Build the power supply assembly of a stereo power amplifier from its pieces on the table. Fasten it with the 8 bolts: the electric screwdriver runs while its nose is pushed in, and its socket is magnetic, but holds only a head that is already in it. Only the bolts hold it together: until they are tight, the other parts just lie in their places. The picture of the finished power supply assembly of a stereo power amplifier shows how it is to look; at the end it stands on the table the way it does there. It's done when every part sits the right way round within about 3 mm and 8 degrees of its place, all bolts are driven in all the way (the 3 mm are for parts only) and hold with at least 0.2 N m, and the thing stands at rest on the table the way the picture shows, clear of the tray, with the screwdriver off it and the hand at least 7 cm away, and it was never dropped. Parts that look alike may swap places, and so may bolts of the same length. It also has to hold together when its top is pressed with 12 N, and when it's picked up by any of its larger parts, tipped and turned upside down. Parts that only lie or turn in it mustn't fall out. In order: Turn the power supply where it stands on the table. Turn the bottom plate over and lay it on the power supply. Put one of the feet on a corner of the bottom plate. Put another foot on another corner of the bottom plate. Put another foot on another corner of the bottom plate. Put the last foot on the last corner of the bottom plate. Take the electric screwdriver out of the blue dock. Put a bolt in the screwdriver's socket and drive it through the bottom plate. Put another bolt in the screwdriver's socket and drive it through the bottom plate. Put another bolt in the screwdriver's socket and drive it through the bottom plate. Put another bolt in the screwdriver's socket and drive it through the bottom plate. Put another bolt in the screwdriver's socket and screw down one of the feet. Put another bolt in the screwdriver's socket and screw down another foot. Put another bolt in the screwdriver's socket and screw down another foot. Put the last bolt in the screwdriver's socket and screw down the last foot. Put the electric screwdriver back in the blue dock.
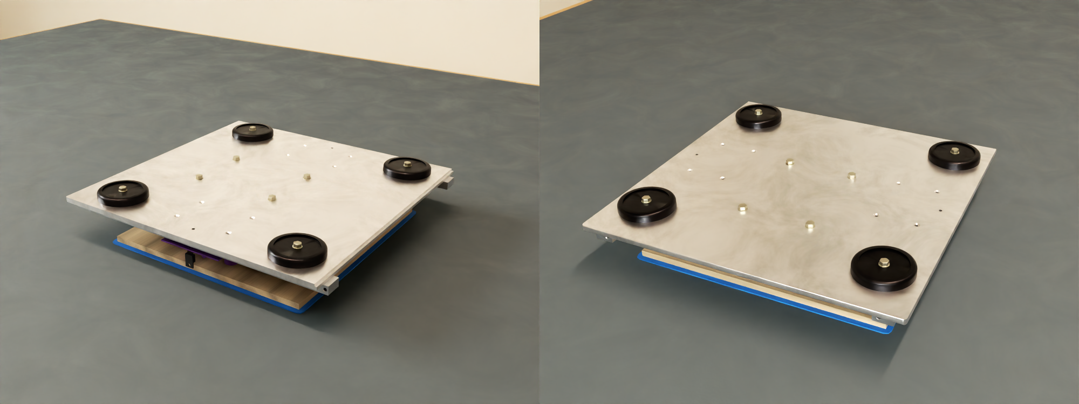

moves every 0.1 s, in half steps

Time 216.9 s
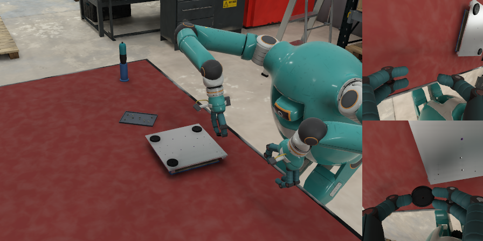C531 R539696551520594473488530595032t500474630i512523630m488524631e506636636 L574692494478589540458454578048t500533630i512469631m488469631e659642455

R491566517531454534500 L528502457449500471500
R492562512526464525500 L525500463456500476500
R497552506518478516500 L517502471468502483500
R500544500510488507500 L509504483481502488500
R501528499t500506498 L504502493
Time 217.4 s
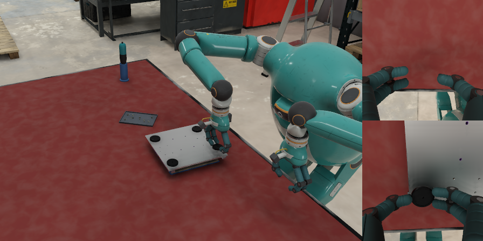C531 R537714555501600500452500588032t500474630i512523630m488524631e507638621 L581693483499600501453499588048t500533630i512469631m488469631e649646453

R500514500
hold
hold
R500500500
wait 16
R500504503
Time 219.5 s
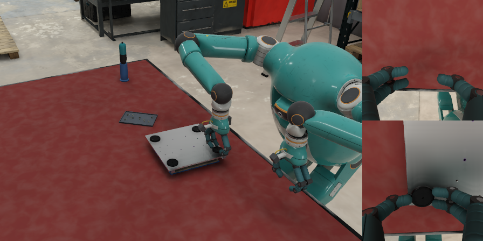C531 R537716555501600500452500588032t500474630i512523630m488523631e507640621 L581693483500600500453500588048t500533630i512469631m488469631e649646453

R497508506
R497510506
R499510501
R500508500
R500506500m500493497
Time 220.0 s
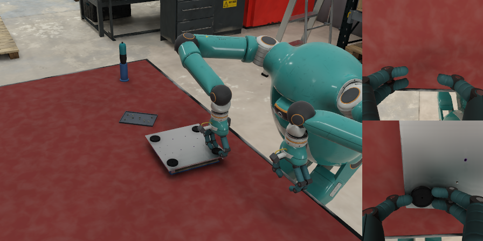C531 R536718555501600500452500588031t500474630i512523630m488523630e507641622 L581693483500600500453500588048t500533630i512469631m488469631e649646453

R500506500t500507498i500494498
Rm500493498
hold
hold
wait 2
Re496538507
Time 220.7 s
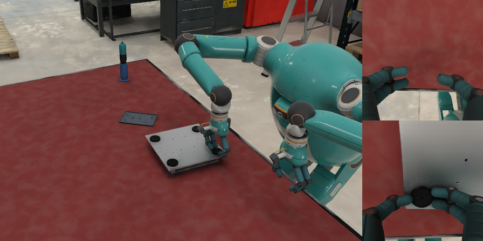C531 R536718555500600500452500588031t500474630i512522630m488523630e507641622 L581693483500600500453500588048t500533630i512469631m488469631e649646453

Rt500505498i500496499m500496499
Rt500501500i500499500m500499500
R500502500t500496500i500504500m500504500
Rt500494500i500506500m500506500
Rt500489501i500510501m500509501
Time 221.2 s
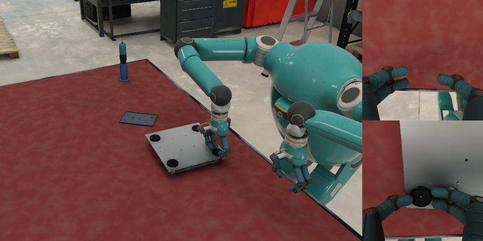C531 R536718555501600500452500588032t500474629i512524630m488524630e506645623 L581693483500600500453500588048t500533630i512469631m488469631e649646453

Rt500490502
Rt500491502
Rt500493501m500503500
hold
Rt500497501
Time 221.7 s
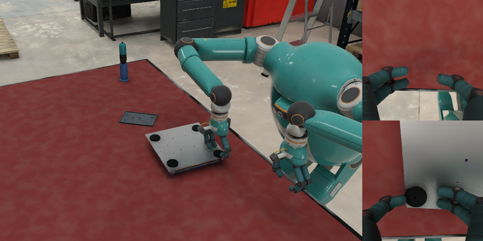C531 R536718555501600500452501588049t500464629i512531631m488531631e506645623 L581693483500600500453500588048t500533630i512469631m488469631e649646453

Rt500499501
Rt500501501
hold
Rt500502501
Rt500502501
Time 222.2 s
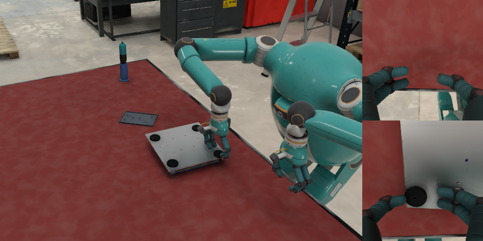C531 R536718555501600500452501588050t500464630i512531631m488532631e506645623 L581693483500600500453500588048t500533630i512469631m488469631e649646453

Rt500503501
hold
Rt500502501
Rt500502501
hold
hold
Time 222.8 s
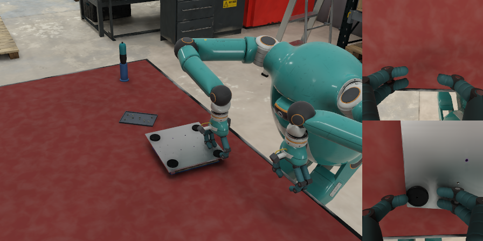C531 R536718555501600500452501588047t500467630i512531631m488532631e506645623 L581693483500600500453500588048t500533630i512469631m488469631e649646453

hold
Rt500500501
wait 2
R500500503
R500494503
R500492500
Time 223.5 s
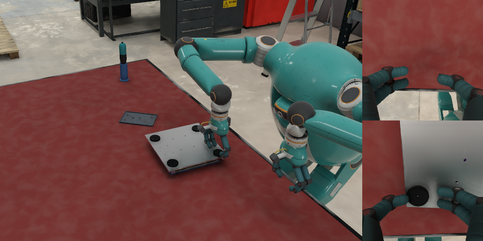C531 R536717555501600500452501588046t500468631i512531631m488532631e506645623 L581693483500600500453500588048t500533630i512469631m488469631e649646453

R503496494t500499501
R506502489
R506502486
R505504487t500499500
R503508492t500500499
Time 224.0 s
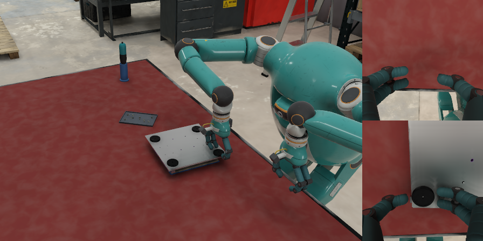C531 R537717553501600500452500588047t500467631i512531631m488532631e507645620 L581693483500600500453500588048t500533630i512469631m488469631e649646453

R501514499t500500498
R501514501
R501512501t500500499
Ri500501501
R500502500500500500500
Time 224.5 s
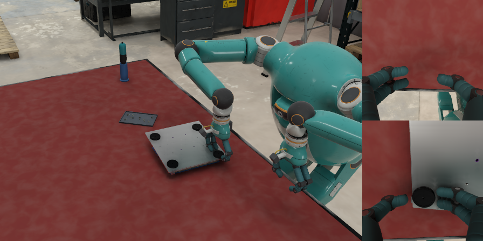C531 R537719553500600500452500588047t500467630i512530630m488531630e507647619 L581693483500600500453500588048t500533630i512469631m488469631e649646453

Ri500502501
Rt500504500i500496501m500496501
hold
Rm500496501
Rt500505500i500495501m500495501
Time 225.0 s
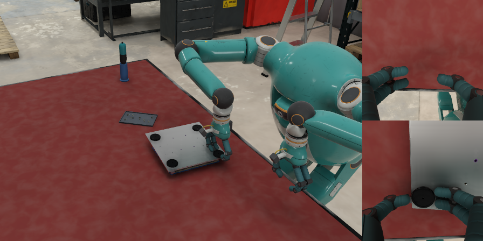C531 R537719553500600500452500588039t500471630i512527630m488528630e507646619 L581693483500600500453500588048t500533630i512469631m488469631e649646453

Ri500495501m500495501
Rt500504500
R501502501i500495500m500495500
Rt500500499i500499500m500499500
Rt500503498i500497499m500497499
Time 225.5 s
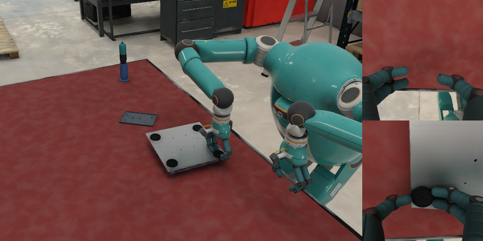C531 R537719553500600500452500588033t500473630i512523631m488524631e507646619 L581693483500600500453500588048t500533630i512469631m488469631e649646453

Rt500506497i500495498m500496498
hold
Rt500508497i500493498m500493498
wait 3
Re500590511
hold
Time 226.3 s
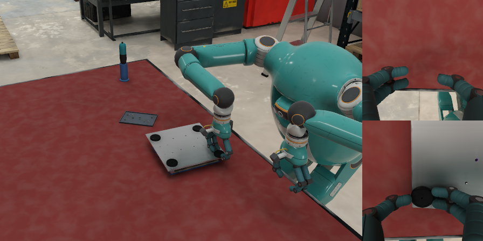C531 R538719553501600500452500588033t500473630i512522631m488523631e506654620 L581693483500600500453500588048t500533630i512469631m488469631e649646453

R497502503i500493497
R500496500t500509497
R500494500i500493498m500493498
R500496500
R500498500i500493497
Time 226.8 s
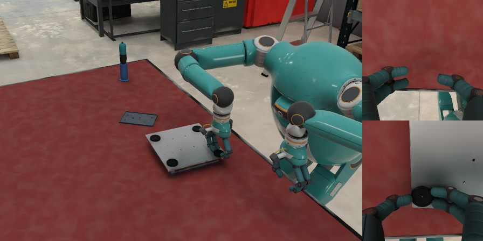C531 R537718553500600500452500588031t500474630i512521631m488522631e507657621 L581693483500600500453500588048t500533630i512469631m488469631e649646453

Rm500493497
R500500500t500508496
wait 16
R497500506
R492502515
R492504515
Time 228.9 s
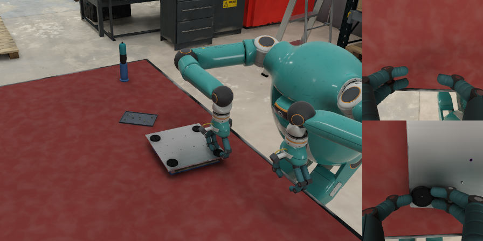C531 R537718554500600500452500588031t500474630i512521631m488522631e506657623 L581693483500600500453500588048t500533630i512469631m488469631e649646453

hold
R500504503
hold
Rt500509496
R500502500t500506498i500495498m500494498
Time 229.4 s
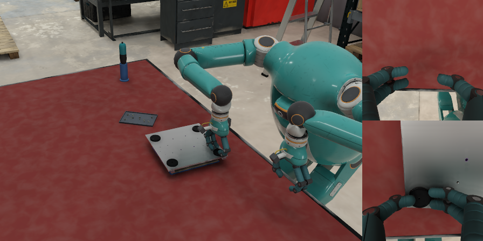C531 R536718555500600500452500588020t500480627i512517629m488518629e506657624 L581693483500600500453500588048t500533630i512469631m488469631e649646453

Rt500503500i500496500m500496499
Rt500503501
Rt500503500i500496499m500496499
Rt500504499i500496499m500495499
Rt500504499i500495499e501522499
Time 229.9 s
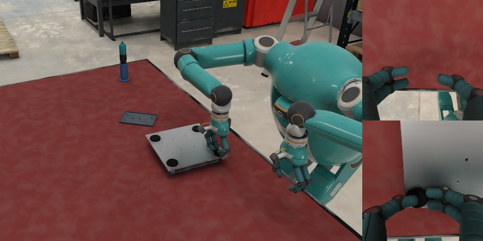C531 R536718555500600500452500588012t500484626i512513628m488514628e506657624 L581693483500600500453500588048t500533630i512469631m488469631e649646453

Rm500496500
R500498500t500503500i500497500m500497500
R500496500i500497500m500497500
R500494500t500503500i500497500m500497500
R501492499t500503500i500497500m500497500
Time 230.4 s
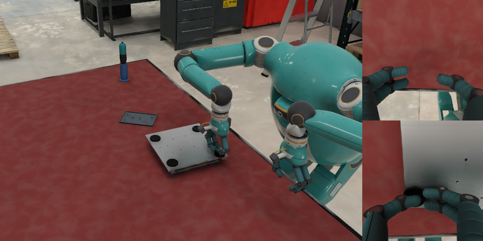C531 R536718555500600500452500588004t500488626i512509628m488510628e506659624 L581693483500600500453500588048t500533630i512469631m488469631e649646453

R501494499t500498501i500502501m500502501
R500496500t500487504i500514502m500513502
Rt500479503i500521502m500522502
Rt500481503i500521502m500520502
Rt500488501
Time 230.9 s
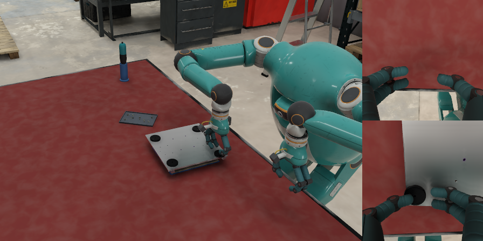C531 R536716555500600500452500588035t500473630i512524630m488525630e506659624 L581693483500600500453500588048t500533630i512469631m488469631e649646453

hold
Ri500503500
hold
Rm500501500
hold
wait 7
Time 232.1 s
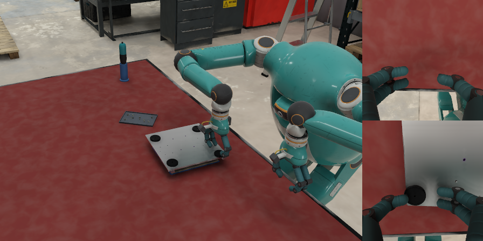C531 R536717555500600500452500588047t500467630i512531631m488531631e506659624 L581693483500600500453500588048t500533630i512469631m488469631e649646453

R502500496
R505500490
R508502488
R508502488
R506504489
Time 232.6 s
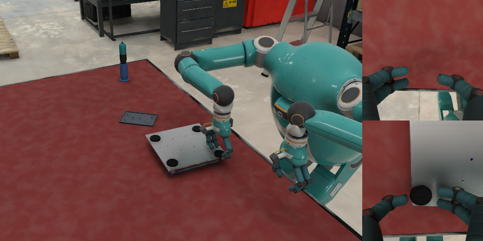C531 R538717553500600500452500588047t500467630i512531631m488531631e507659621 L581693483500600500453500588048t500533630i512469631m488469631e649646453

R503510494
R501514499
R500512500
R500510500t500500499
hold
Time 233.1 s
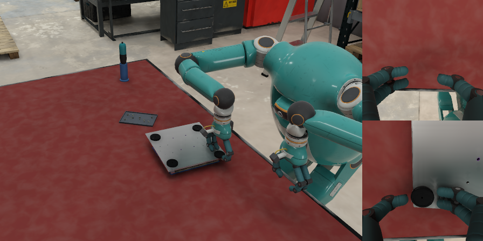C531 R538719552500600500452500588047t500467630i512531630m488531630e507660620 L581693483500600500453500588048t500533630i512469631m488469631e649646453

R500502500
hold
Rt500504500i500495500m500495500
hold
R501502499t500505500
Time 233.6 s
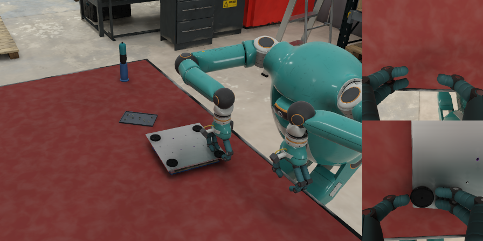C531 R538719552500600500452500588041t500470629i512528630m488528630e507660620 L581693483500600500453500588048t500533630i512469631m488469631e649646453

Rt500505500i500496501m500496501
R500502500i500496501m500496501
Rt500503500i500496501m500496501
Rt500503500i500496500m500495500
Rt500500499i500499500m500499500
